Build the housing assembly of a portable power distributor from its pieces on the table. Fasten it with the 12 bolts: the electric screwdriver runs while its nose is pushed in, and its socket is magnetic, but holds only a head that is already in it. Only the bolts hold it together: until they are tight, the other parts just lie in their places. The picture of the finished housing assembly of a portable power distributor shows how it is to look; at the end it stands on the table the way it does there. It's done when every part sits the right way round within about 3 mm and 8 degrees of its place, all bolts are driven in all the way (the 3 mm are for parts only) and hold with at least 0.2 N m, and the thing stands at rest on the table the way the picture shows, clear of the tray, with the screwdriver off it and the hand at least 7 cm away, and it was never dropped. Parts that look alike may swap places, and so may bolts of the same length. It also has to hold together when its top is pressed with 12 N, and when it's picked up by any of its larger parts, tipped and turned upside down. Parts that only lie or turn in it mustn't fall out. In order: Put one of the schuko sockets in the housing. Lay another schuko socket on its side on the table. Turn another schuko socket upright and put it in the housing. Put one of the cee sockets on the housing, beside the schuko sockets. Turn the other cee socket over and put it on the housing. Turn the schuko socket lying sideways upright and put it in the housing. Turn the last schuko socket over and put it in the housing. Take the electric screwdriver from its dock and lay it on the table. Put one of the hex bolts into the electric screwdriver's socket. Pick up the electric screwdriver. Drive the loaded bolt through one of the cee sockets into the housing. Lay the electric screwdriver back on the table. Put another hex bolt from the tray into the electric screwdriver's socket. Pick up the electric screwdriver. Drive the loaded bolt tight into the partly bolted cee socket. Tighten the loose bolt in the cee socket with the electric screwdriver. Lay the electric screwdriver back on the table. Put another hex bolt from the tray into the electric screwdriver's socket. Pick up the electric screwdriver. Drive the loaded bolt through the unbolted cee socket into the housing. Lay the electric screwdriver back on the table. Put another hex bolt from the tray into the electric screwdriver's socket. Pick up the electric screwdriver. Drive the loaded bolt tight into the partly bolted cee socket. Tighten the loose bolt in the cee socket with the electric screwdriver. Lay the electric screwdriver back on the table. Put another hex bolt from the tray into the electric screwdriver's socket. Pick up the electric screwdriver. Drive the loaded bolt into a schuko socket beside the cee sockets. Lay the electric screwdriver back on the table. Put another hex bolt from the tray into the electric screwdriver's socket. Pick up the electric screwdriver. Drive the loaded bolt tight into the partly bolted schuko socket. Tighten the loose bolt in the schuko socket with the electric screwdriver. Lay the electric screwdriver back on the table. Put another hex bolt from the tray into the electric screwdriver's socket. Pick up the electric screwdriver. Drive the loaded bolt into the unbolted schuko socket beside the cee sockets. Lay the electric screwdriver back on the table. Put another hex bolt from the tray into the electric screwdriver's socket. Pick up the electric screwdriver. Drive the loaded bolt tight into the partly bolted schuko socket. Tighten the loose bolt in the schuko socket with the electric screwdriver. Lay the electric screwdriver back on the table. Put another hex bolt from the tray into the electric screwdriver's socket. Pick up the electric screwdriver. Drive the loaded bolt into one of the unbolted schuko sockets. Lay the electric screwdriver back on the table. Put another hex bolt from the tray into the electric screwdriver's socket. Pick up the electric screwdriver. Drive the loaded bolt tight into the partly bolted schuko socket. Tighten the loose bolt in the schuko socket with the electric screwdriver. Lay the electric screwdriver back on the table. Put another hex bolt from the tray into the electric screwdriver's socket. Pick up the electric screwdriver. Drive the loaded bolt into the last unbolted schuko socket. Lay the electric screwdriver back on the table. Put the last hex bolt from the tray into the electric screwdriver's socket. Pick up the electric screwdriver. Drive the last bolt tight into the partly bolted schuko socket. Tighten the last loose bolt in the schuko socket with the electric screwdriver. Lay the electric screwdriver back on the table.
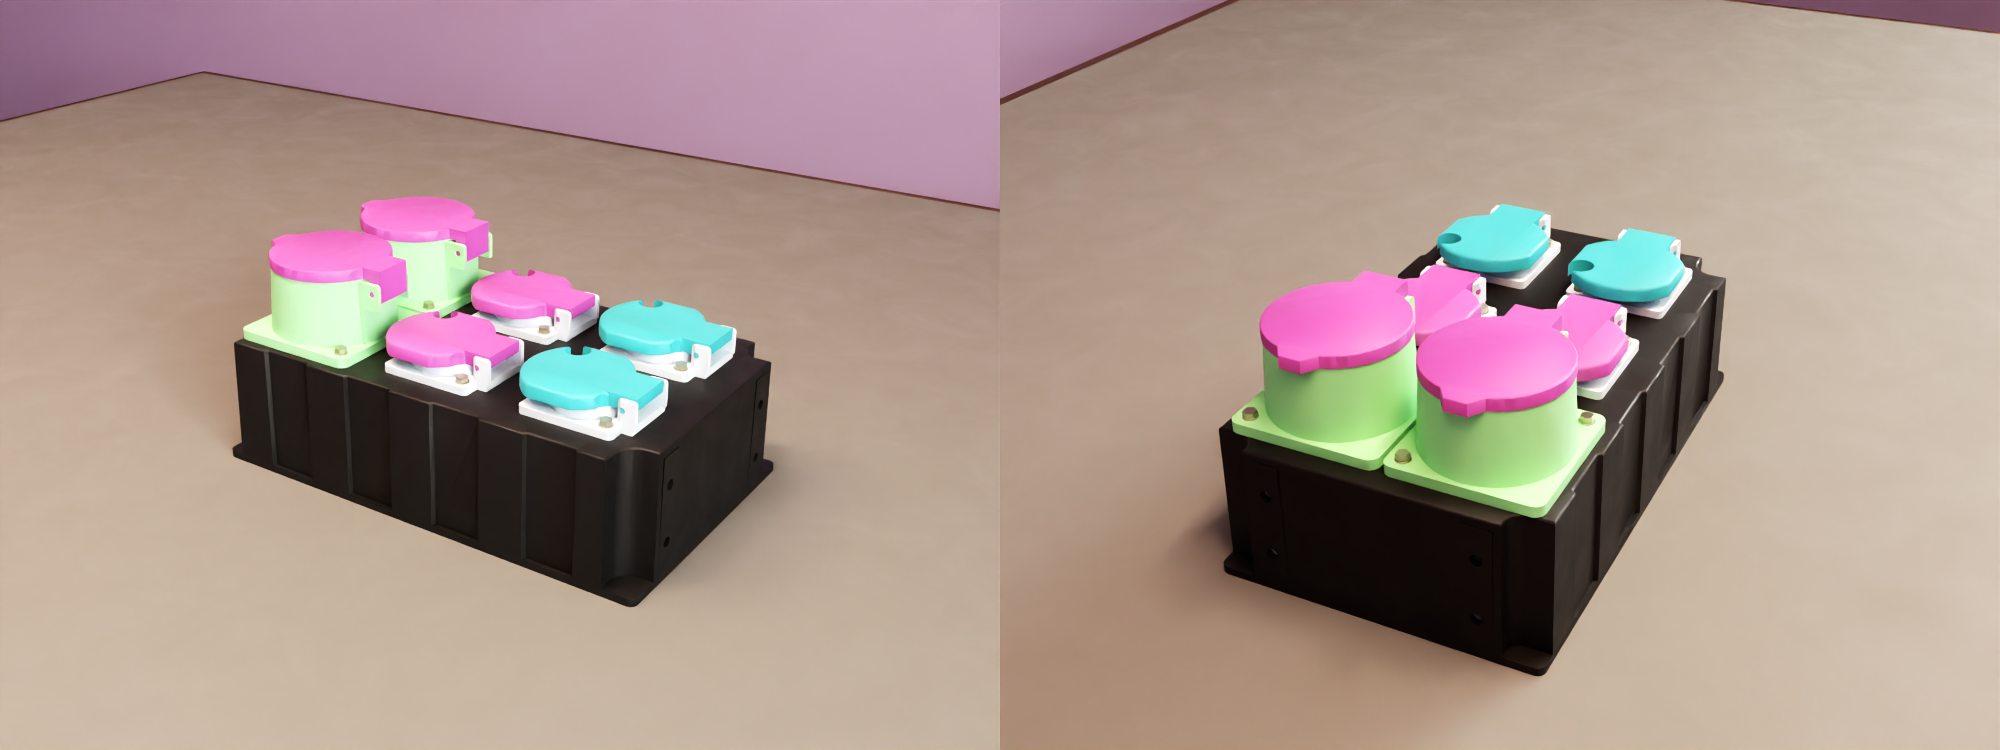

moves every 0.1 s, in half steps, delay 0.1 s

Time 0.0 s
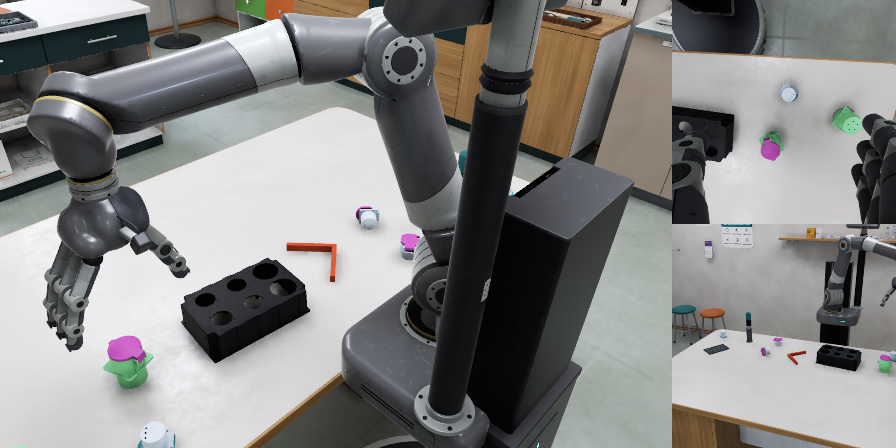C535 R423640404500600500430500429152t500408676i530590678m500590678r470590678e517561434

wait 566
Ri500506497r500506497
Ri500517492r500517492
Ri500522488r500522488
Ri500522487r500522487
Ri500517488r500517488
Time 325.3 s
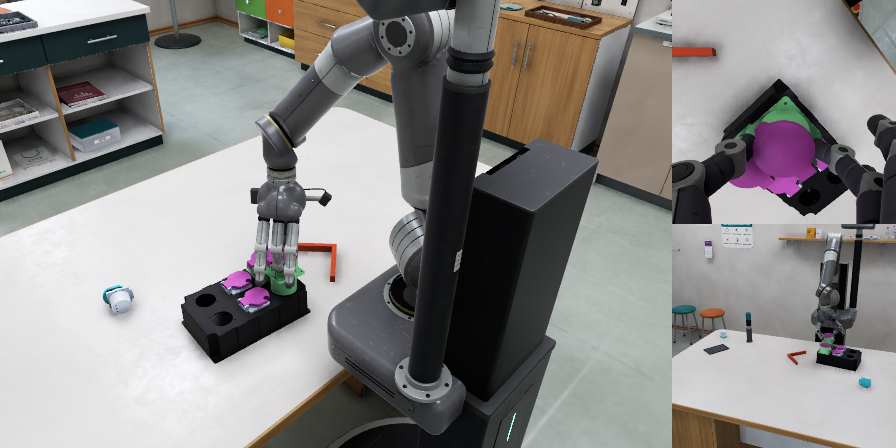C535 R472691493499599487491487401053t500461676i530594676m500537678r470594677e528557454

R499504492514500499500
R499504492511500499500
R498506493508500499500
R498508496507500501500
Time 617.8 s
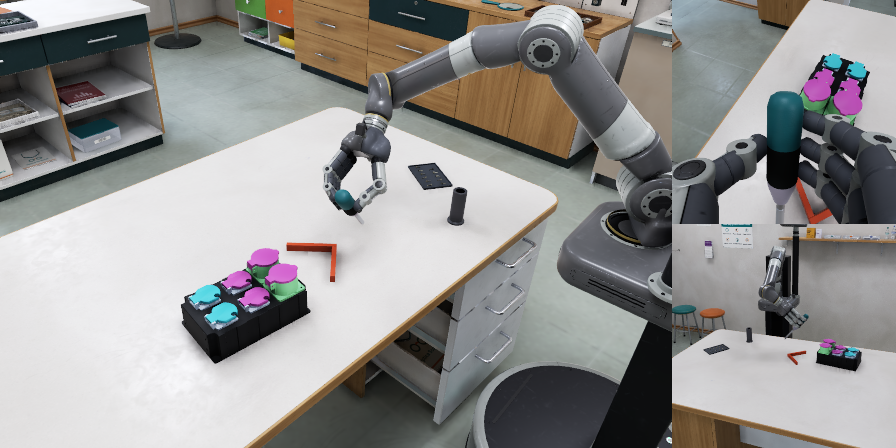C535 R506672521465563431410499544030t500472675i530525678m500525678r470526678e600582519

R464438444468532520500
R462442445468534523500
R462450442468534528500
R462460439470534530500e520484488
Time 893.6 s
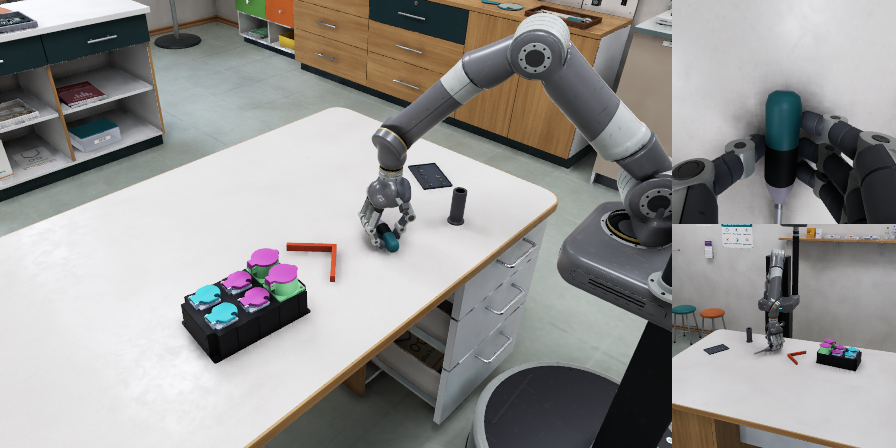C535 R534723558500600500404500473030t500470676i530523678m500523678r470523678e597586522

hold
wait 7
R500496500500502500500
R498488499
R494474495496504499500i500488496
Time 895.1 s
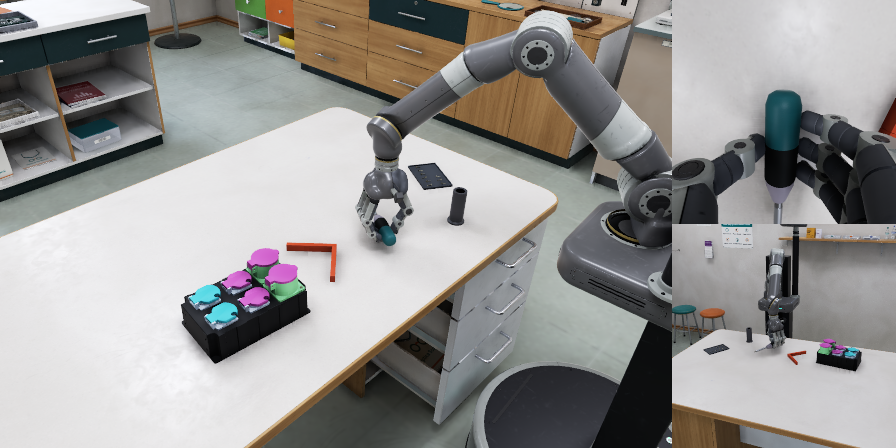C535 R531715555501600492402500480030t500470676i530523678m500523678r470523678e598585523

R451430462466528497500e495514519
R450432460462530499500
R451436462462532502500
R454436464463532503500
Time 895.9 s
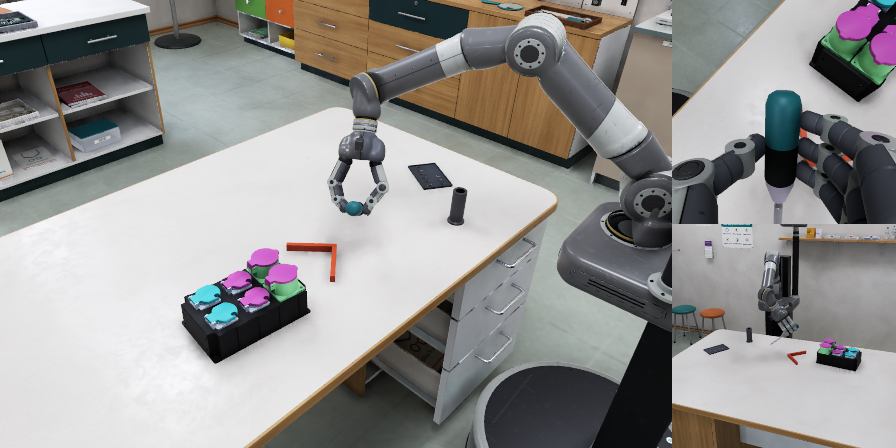C535 R510686538486582445403500523029t500470676i530523678m500523678r470523678e599588532

R457434464464532515500
R457436461466532516500
R455438457466532519500
R455440454468532520500e520476488
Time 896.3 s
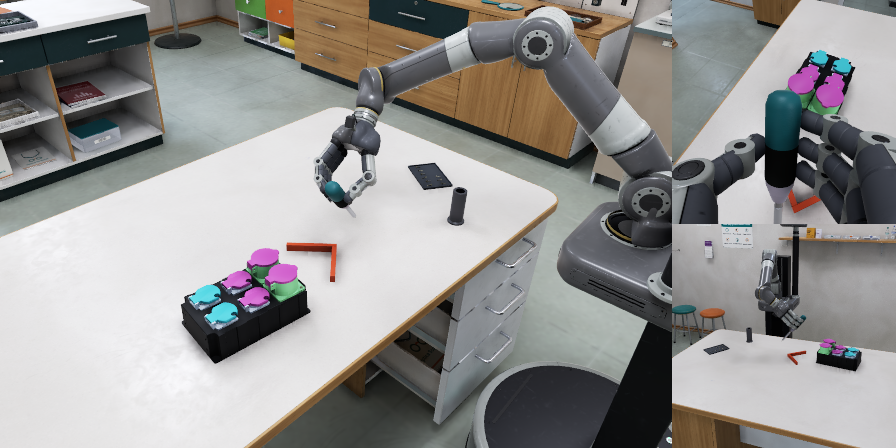C535 R500672529464563431411500546029t500470676i530523678m500523678r470523678e603585535

R452442452468532523500
R450448448467534527500
R449460449469536531500e523488514
R450470450472536531500e518498528
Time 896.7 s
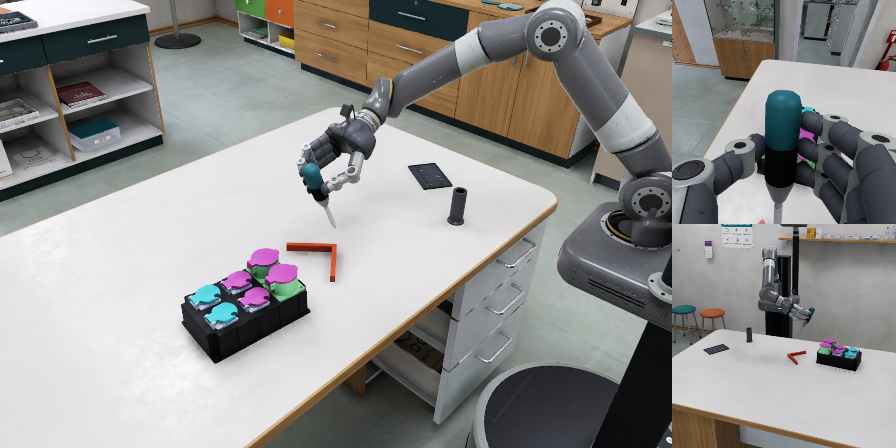C535 R489659518439537430424499565029t500470676i530523678m500523678r470523678e607580532

R452484455473536529500
R455500460477532528500
R464512468482524521500
R477518481488516514500
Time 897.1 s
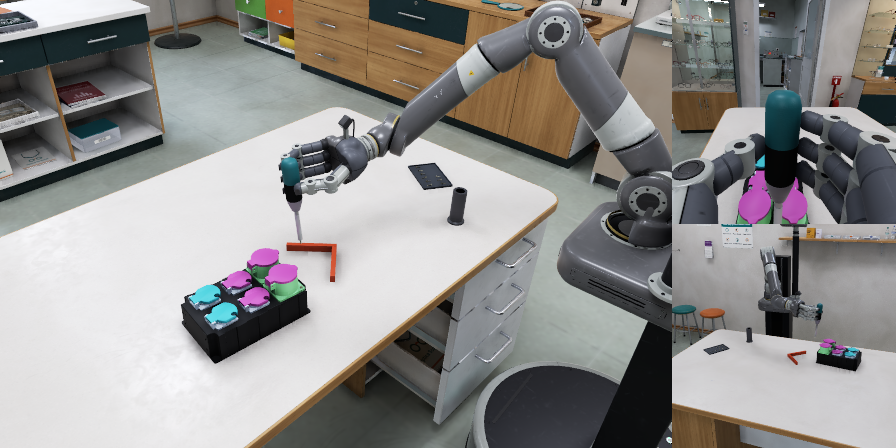C535 R477654509418508443443499582029t500470676i530523678m500523678r470523678e606582536

R489516491495510506500
R497510497m500483493
hold
R502500501499500502500
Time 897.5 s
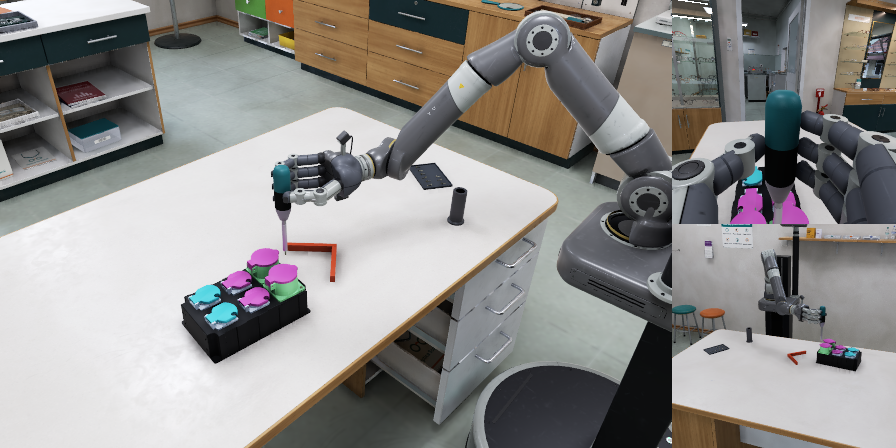C535 R474658506413500450450500587029t500470676i530523678m500523678r470523678e602586537

hold
hold
hold
hold
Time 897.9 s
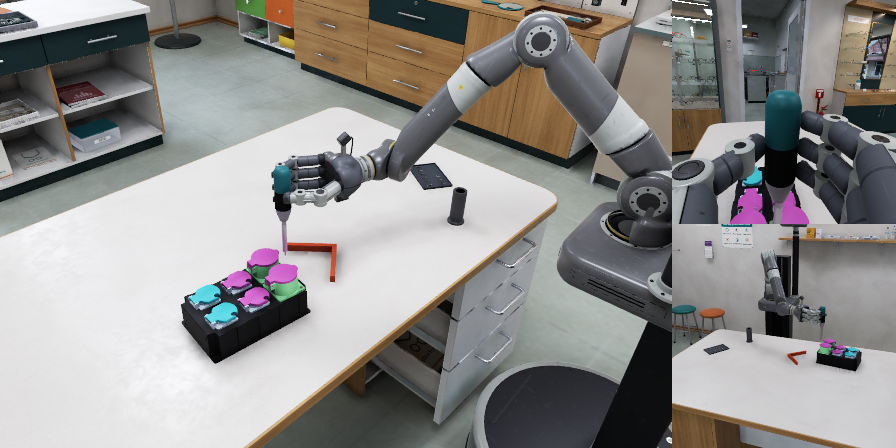C535 R474658506413500450450501587029t500470676i530523677m500523678r470523678e602587537

hold
hold
hold
hold
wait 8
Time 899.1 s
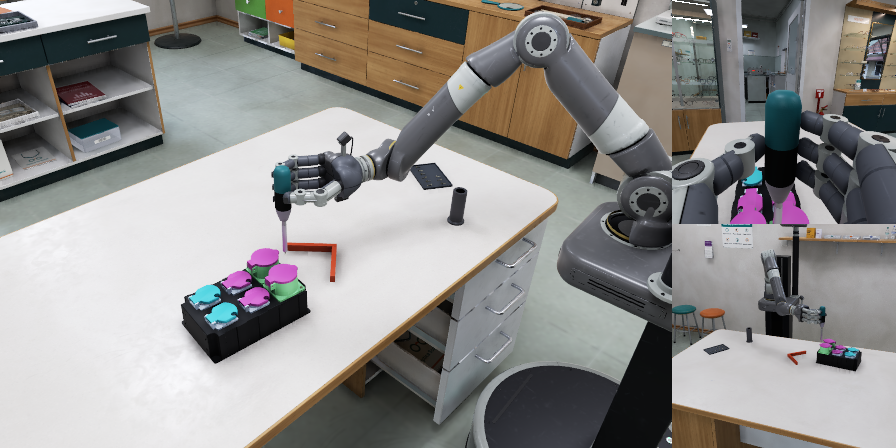C535 R474658506413500450450500587029t500470676i530523677m500523678r470523678e602587537

hold
hold
hold
hold
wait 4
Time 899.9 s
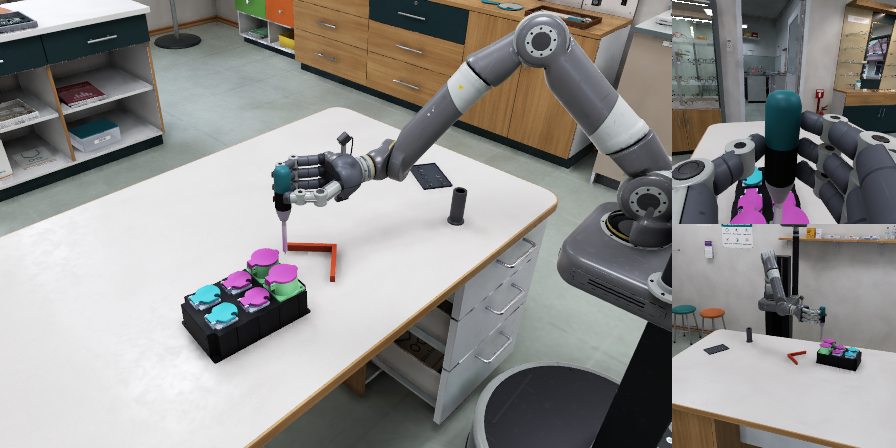C535 R474658506413500450450500587029t500470676i530523677m500523677r470523678e602587537

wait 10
Ri500489497
hold
hold
hold
hold
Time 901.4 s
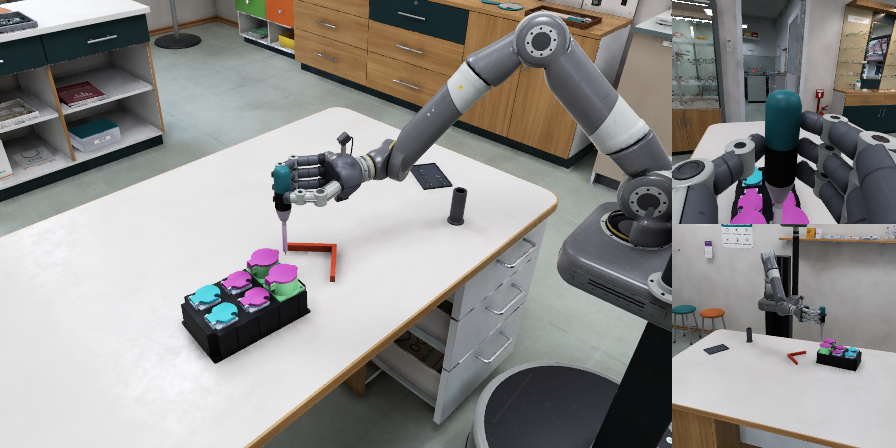C535 R474658506413500450450500587029t500470676i530523678m500523678r470523678e602587537

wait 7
Rm500483494
hold
hold
hold
hold
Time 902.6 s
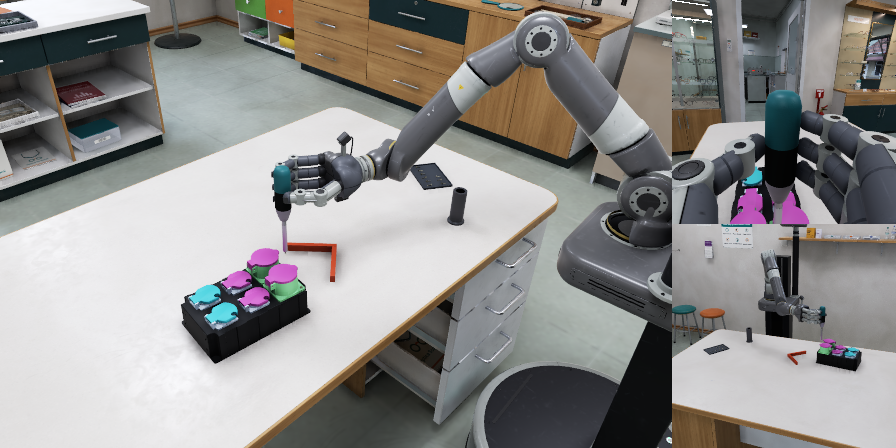C535 R474658506413500450450500587029t500470676i530523678m500523678r470523678e602587537

hold
hold
hold
hold
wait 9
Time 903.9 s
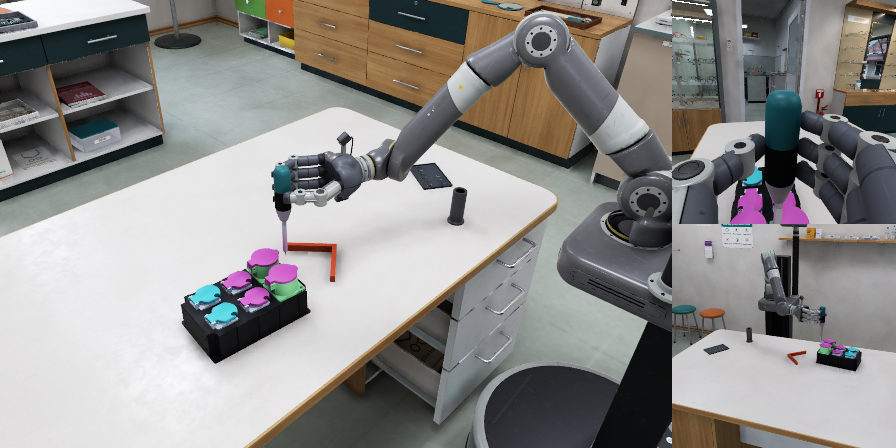C535 R474658506413500450450500587029t500470676i530523678m500523678r470523678e602587537

hold
hold
hold
hold
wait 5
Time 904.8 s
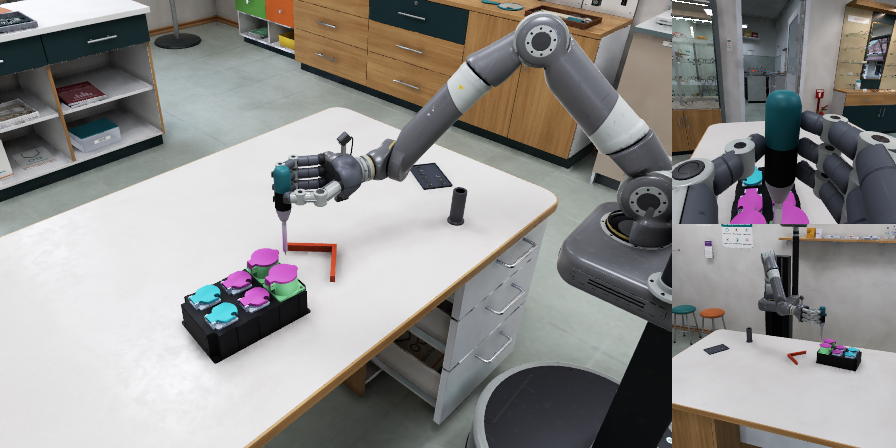C535 R474658506413500450450500587029t500470676i530523678m500523678r470523678e602587537

hold
hold
hold
hold
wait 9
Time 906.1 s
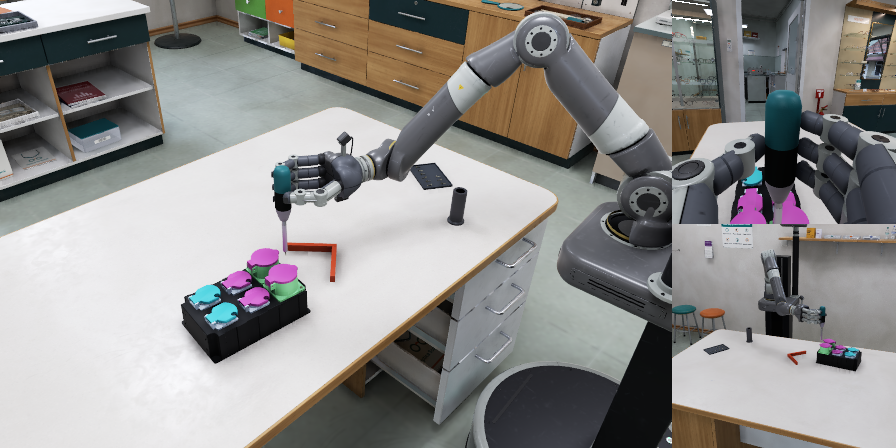C535 R474658506413500450450500587029t500470676i530523678m500523678r470523678e602587537

hold
R496498499
R493498496
R492506494
R492514494
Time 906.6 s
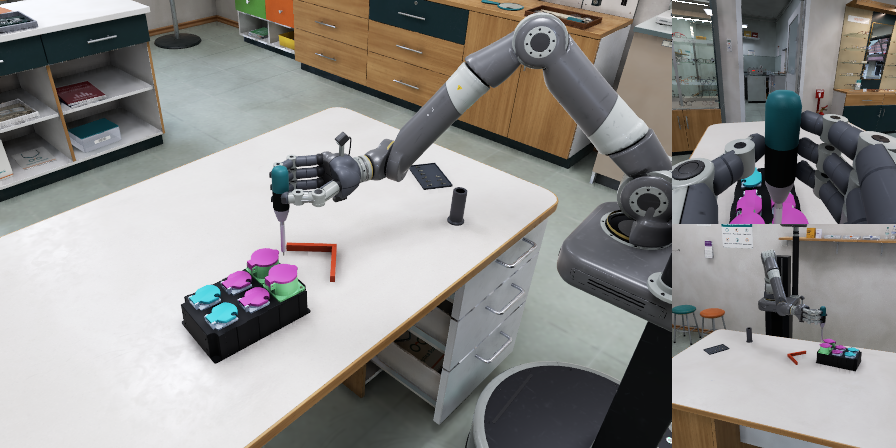C535 R473658506414500450450500586029t500470676i530523678m500523678r470523678e601587537

R494524498
R497532500
R499534502
R499530502
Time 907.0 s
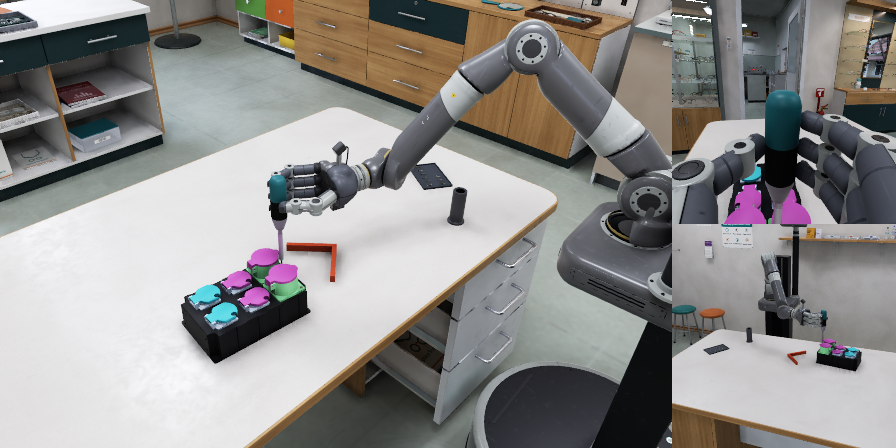C535 R471664506414500450450500586029t500470676i530523678m500523678r470523678e598591538

R500520500
R503510500
R502504501
R499504502
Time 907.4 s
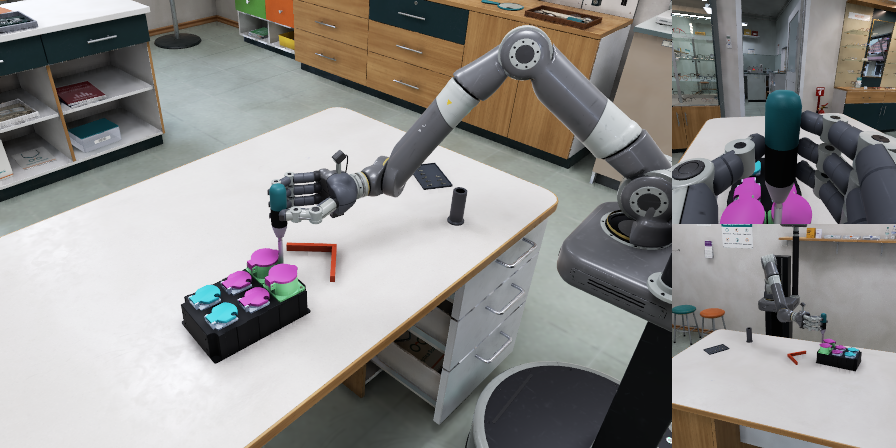C535 R471668506414500450450500586029t500470676i530523678m500523678r470523678e596594539

R500502497
R505500494
R507500498
R505500504
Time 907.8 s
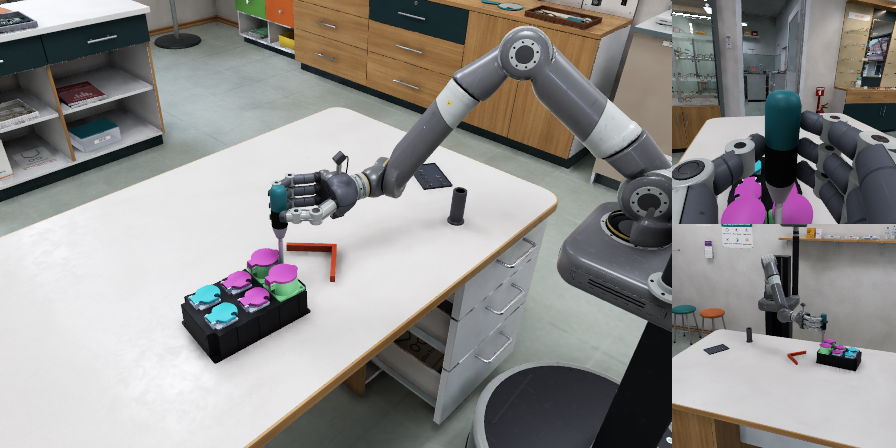C535 R472669505413500450450500587029t500470676i530523678m500523678r470523678e596594539

R499500504
R493500499
R497500495
R505500494
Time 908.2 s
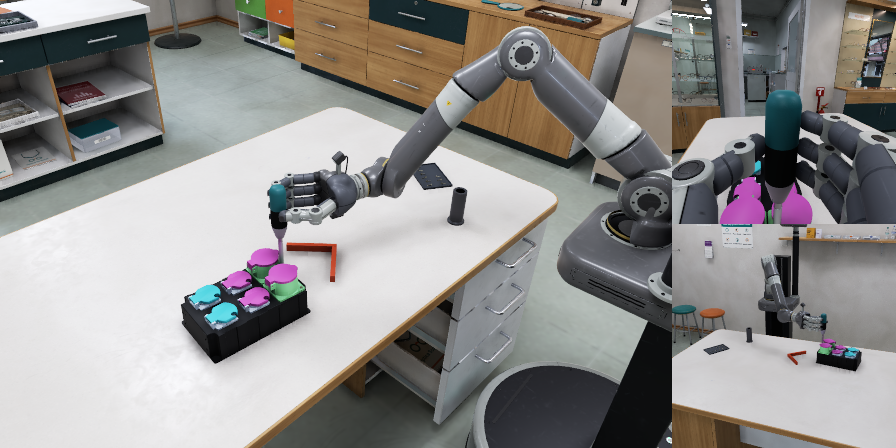C535 R471669505414499450450501586029t500470676i530523678m500523678r470523677e596594539

R507500498
R505500504i500489496
R499500504
R496500502
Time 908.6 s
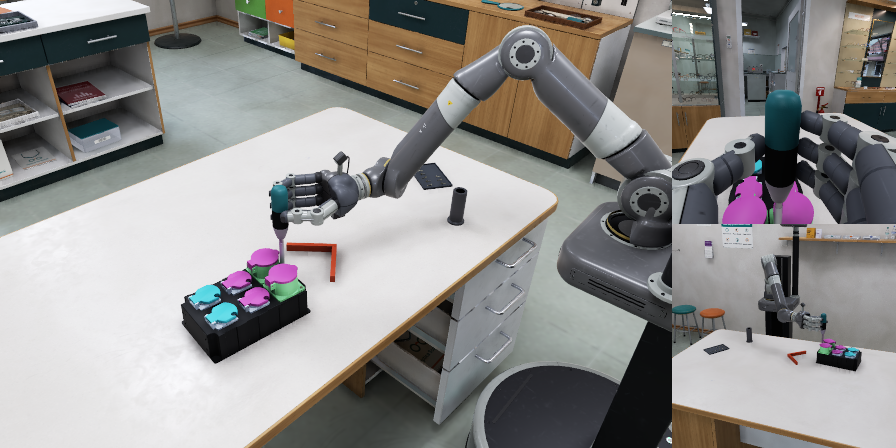C535 R472669505413500450450500587029t500470676i530523678m500523678r470523678e596594539

R497498497
R502496494
R504498495
R500500500
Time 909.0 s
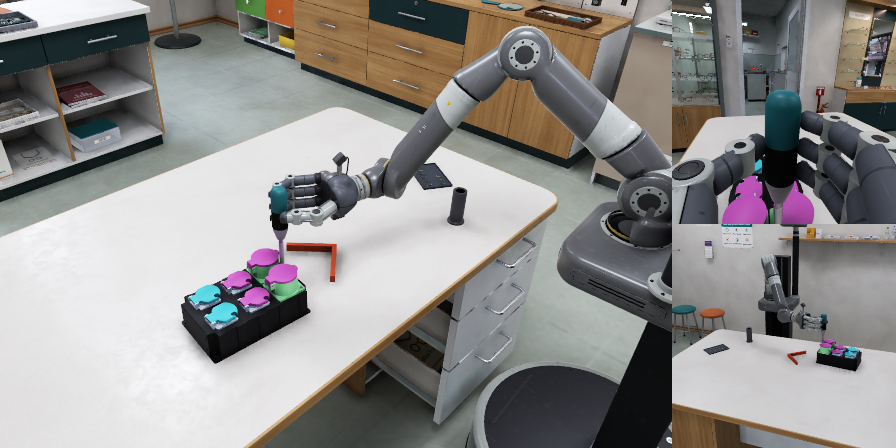C535 R472669505413500450450500587029t500470676i530523678m500523678r470523678e596594539

R499500504
hold
hold
hold
hold
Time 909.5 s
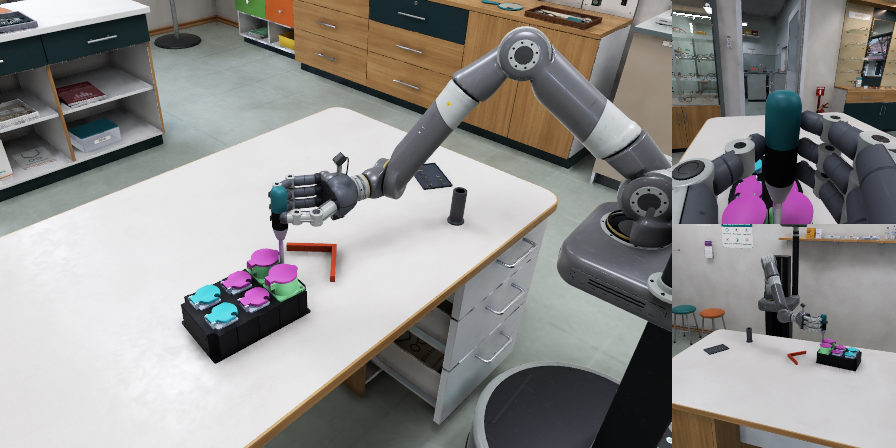C535 R472670505414500450450500586029t500470676i530523678m500523678r470523677e595595539

hold
hold
hold
R500498500502500501500
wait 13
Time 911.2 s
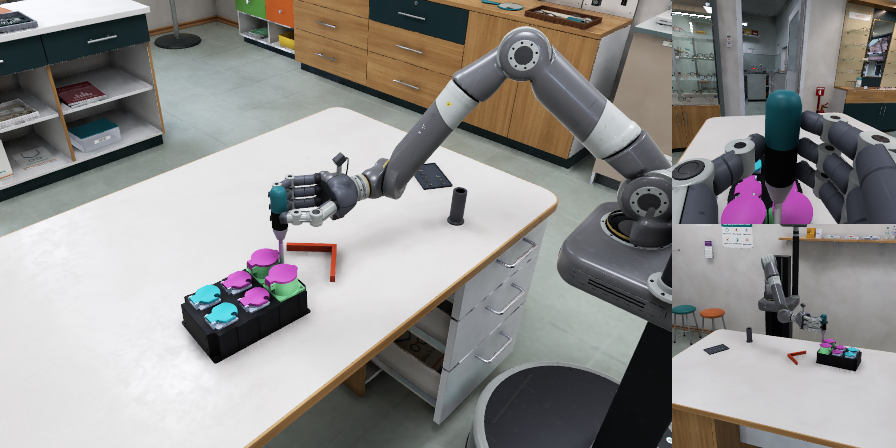C535 R472670505414500450450500587029t500470676i530523678m500523678r470523677e595595539

hold
hold
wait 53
R502498501
R502502501
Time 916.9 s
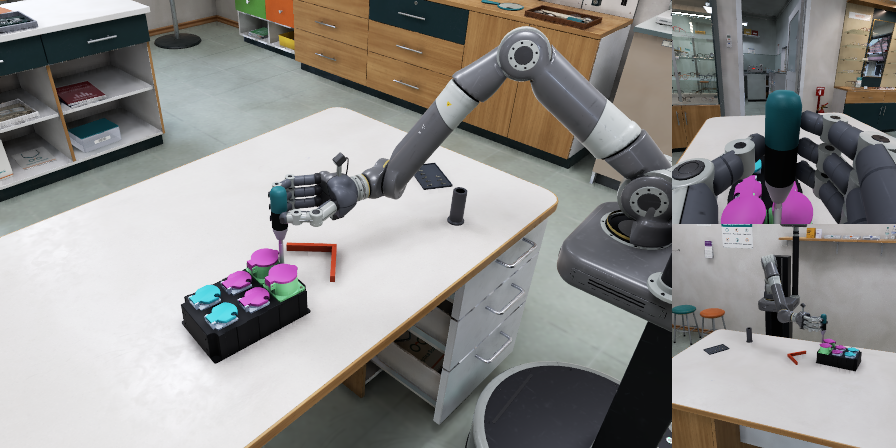C535 R472670505414500450450500586029t500470676i530523678m500523678r470523677e595595539

hold
R498504499
R500502500
R504500501
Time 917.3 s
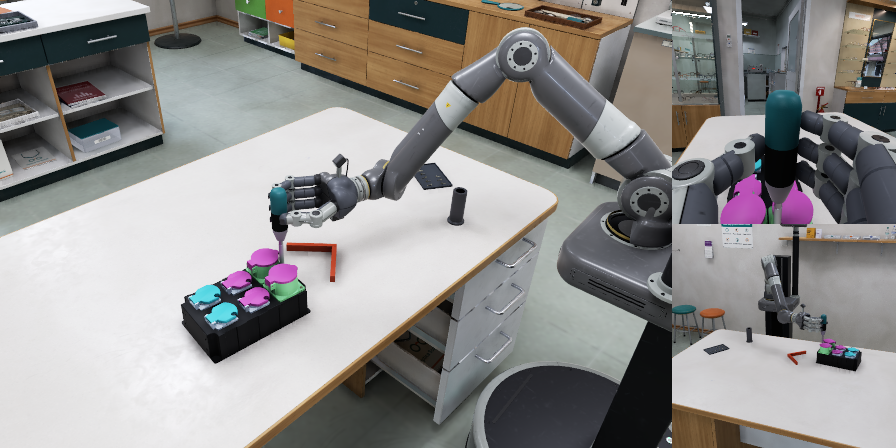C535 R471670505414500450450500586029t500470676i530523678m500523678r470523677e595595539

R505500504
R500500506
R496500502
R495500496
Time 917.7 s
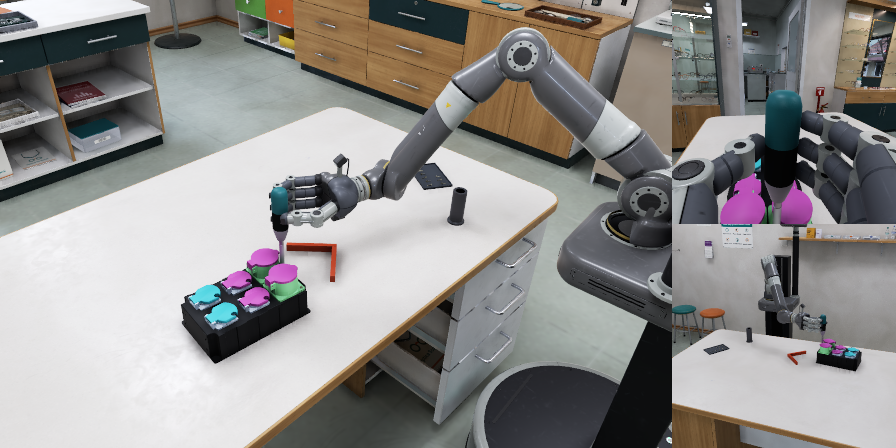C535 R472671506414499450450500586029t500470676i530524678m500523678r470523677e595595539

R500500494
R506498500
R506500502
R499500507
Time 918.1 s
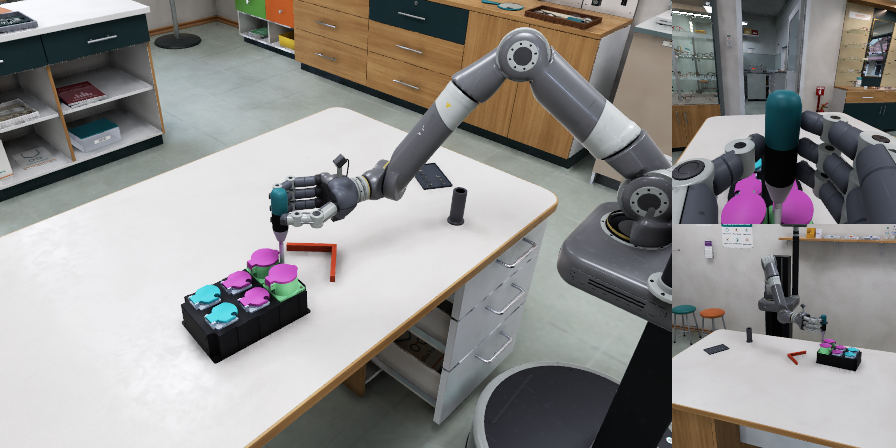C535 R472671505413500450450500587029t500470676i530523677m500523678r470523678e595595539

R495500503
R495500496
R501500493
R507500495
